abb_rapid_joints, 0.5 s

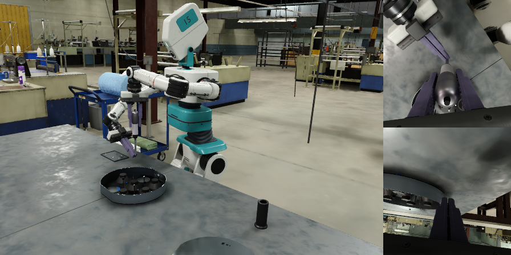R joints 59 26 -80 83 -64 53 -73, 415 84 838, -24 80 -55, -96 -29 0, 2. L joints 99 31 -85 107 -80 97 -24, 409 97 1002, 1 0 -100, -98 20 -1, 36. Torso joints 351. Base. Camera 932 1531 1409, -49 -83 -27, -86 50 3
T_ROB_R: MoveAbsJ [58.6,26.2,-79.9,83.3,-63.7,52.9,-72.8], vmax, fine, tool0;
T_ROB_R: g_MoveTo 1.6;
T_ROB_L: MoveAbsJ [99.0,31.0,-84.7,107.0,-79.6,97.5,-24.3], vmax, fine, tool0;
T_ROB_L: g_MoveTo 35.6;
Set_torso [350.8];
Set_base [0.0,0.0,0.0];

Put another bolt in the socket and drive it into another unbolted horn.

T_ROB_R: MoveAbsJ [58.5,26.5,-79.6,83.2,-63.5,53.2,-73.3], vmax, fine, tool0;
T_ROB_R: g_MoveTo 21.6;
T_ROB_L: MoveAbsJ [99.3,31.4,-84.2,107.3,-79.2,97.5,-24.3], vmax, fine, tool0;
T_ROB_L: g_MoveTo 0.4;
Set_base [-0.1,0.1,0.0];
